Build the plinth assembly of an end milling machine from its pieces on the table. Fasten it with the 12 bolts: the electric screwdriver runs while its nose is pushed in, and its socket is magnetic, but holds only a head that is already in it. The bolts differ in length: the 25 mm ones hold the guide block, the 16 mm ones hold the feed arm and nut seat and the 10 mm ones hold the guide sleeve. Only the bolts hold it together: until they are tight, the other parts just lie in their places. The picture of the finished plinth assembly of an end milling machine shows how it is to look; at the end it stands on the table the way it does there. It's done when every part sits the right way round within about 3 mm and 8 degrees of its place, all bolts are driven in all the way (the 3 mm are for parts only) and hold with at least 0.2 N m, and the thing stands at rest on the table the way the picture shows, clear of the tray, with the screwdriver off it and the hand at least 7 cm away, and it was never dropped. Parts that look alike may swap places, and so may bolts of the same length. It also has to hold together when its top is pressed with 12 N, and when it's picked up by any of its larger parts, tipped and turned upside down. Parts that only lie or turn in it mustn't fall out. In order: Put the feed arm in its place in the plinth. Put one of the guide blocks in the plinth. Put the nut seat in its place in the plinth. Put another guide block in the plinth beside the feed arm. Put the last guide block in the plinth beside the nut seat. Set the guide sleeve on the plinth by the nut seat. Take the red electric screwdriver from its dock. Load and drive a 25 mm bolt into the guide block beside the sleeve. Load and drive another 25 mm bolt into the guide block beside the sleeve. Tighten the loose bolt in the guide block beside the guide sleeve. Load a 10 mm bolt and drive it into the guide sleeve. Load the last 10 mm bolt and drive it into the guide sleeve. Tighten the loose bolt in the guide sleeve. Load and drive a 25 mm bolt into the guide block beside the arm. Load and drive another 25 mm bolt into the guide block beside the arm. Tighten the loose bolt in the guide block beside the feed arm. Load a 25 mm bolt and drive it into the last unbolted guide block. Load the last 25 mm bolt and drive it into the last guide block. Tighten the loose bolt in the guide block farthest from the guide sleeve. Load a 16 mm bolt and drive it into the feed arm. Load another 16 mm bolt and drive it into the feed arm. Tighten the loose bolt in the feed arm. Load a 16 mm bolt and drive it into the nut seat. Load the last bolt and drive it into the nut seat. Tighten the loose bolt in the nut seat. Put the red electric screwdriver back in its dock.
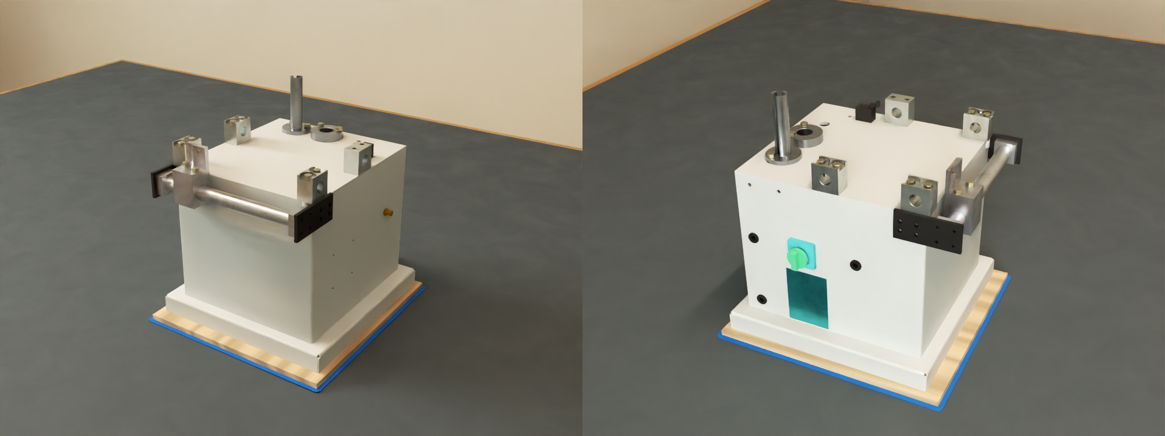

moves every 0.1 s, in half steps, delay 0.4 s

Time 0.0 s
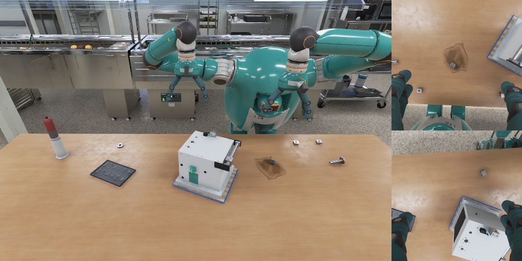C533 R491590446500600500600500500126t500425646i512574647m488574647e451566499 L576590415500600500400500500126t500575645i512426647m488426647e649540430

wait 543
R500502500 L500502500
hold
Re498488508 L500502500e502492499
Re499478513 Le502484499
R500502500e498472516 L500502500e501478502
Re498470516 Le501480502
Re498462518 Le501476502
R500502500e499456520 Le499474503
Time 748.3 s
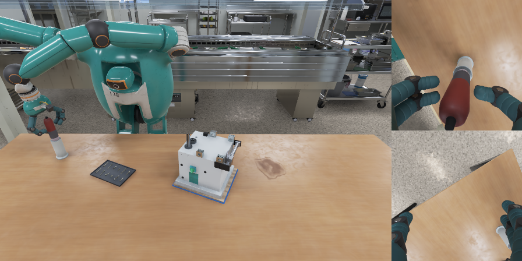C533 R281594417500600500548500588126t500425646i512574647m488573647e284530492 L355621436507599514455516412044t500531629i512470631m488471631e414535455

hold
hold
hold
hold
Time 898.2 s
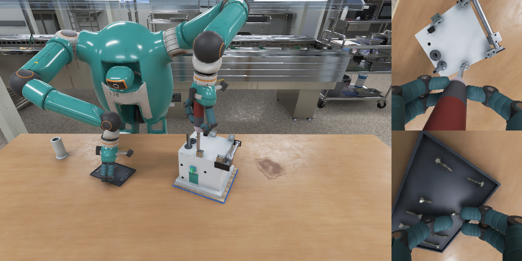C533 R416654402482597486518489402009t500486630i512513630m488513630e359568423 L502588391492599512554514417021t500519628i512483630m488479629e532515453

hold
hold
hold
hold
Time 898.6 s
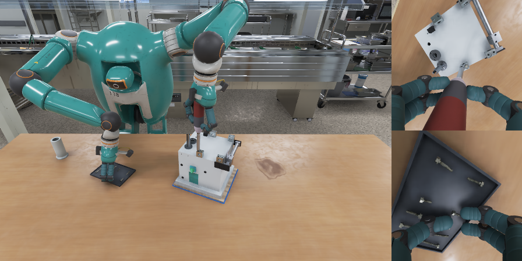C533 R416654402482597486518489402009t500486630i512513630m488513630e359568423 L502588391492599512554515417021t500519628i512483630m488479629e532515453

hold
hold
hold
R500502500
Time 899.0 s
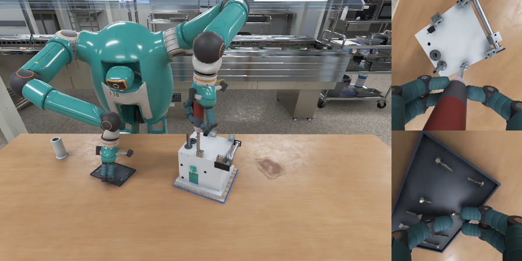C533 R416654402482597486518489402009t500486630i512513630m488513630e359568423 L502588391492599512554514417021t500519628i512483630m488479629e532515452

R500504500
Rt500505500i500495500m500495500
hold
Ri500495500
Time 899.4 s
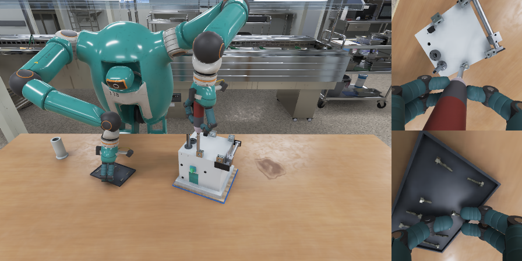C533 R416654402482597486518489402009t500486630i512513630m488513630e359568423 L502588391492599512554514417021t500519628i512483630m488479629e532515452

R499504498t500504500i500496500m500495500
Rt500504500i500496501m500495500
Rt500499500i500500501m500499500
R500502500t500501499i500498500m500498499
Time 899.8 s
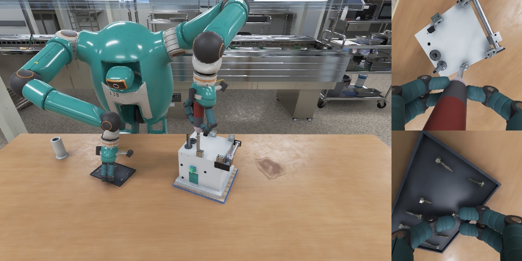C533 R416654402482597486518489402001t500491629i512508630m488509630e359568423 L502588391492599512554514417021t500519628i512483630m488479629e532515452

Ri500499500
Rt500503499i500498500
Rt500502499
hold
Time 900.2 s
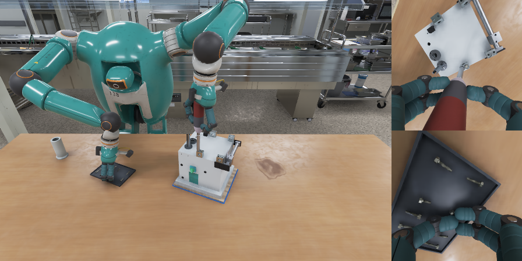C533 R416654402482597486518489402000t500493629i512506630m488505630e359568423 L502588391492599512554514417021t500519628i512483630m488479629e532515452

Lm500511494
hold
R500500500
R500494500 L502508499
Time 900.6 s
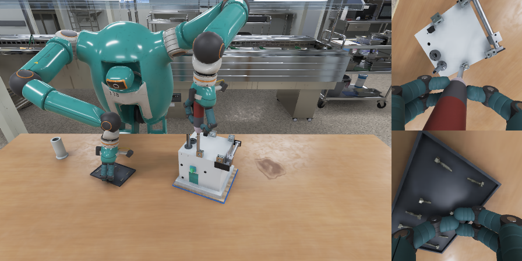C533 R416654402482597486518489402000t500494628i512505629m488505630e359568423 L502588391492599512554514417021t500519628i512483630m488479629e532515452

R499486498 L500510500
R501474497 L501510502
R500468500
R500472500
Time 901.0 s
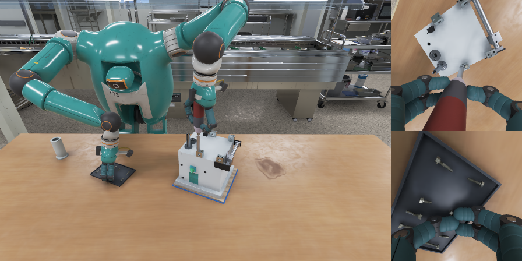C533 R416653403482597486518490402000t500494628i512504630m488505630e358568423 L502588391492599512554514417021t500519628i512483630m488479629e532515452

R500484500 L500510500
R502492499
L502508499
hold
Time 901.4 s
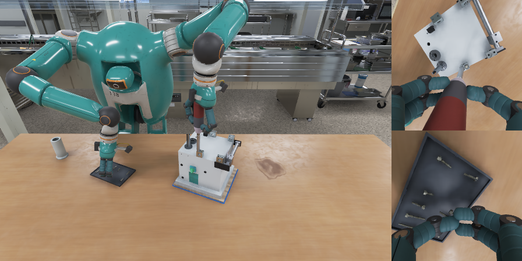C533 R416648403482597486518489402000t500494628i512504630m488505630e358565423 L502589391492599512554514417021t500519628i512483630m488479629e532515453

hold
hold
hold
hold
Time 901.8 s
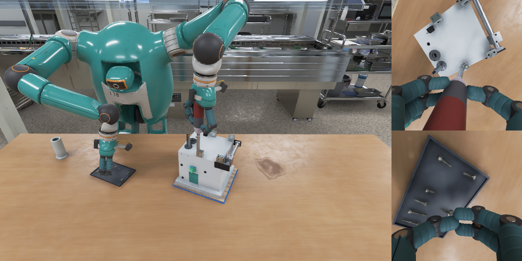C533 R416646403482597486518489402000t500494628i512504630m488505630e357564423 L502589391492599512554514417021t500519628i512483630m488479629e532515452

L500508500
hold
hold
L502508499
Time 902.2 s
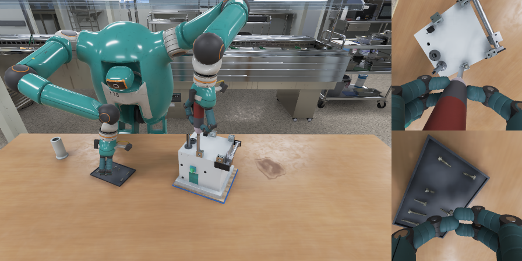C533 R416646403482597486518489402000t500494628i512504630m488505630e357564423 L502589391492599512554514417021t500519628i512483630m488479629e532515452

hold
hold
Li500513492
L503510501
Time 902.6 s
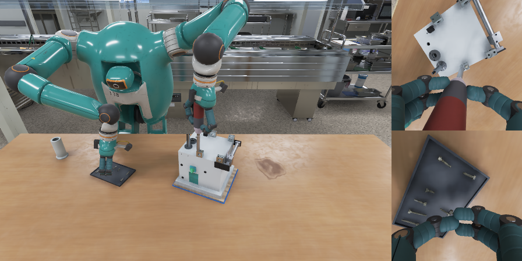C533 R416646403482597486518489402000t500494628i512504630m488505630e357564423 L502589391492599512554514417022t500519629i512483630m488479629e532515452

hold
hold
hold
hold
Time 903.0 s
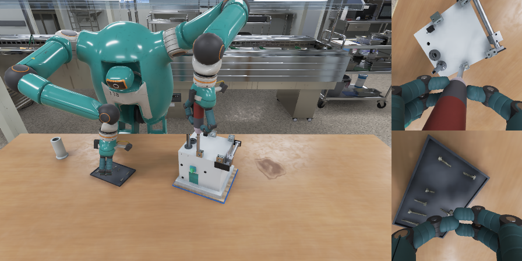C533 R416646403482597486518489402000t500494628i512504630m488505630e357564423 L502589391492599512554514417022t500519629i512483630m488479629e532515452

hold
L501510502
hold
hold
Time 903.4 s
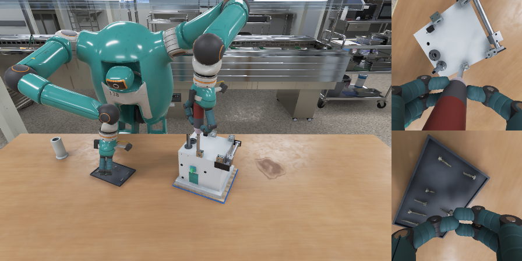C533 R416646403482597486518489402000t500494628i512504630m488505630e357564423 L502589391492599512554514417022t500520629i512483630m488479629e532515452

hold
hold
hold
hold
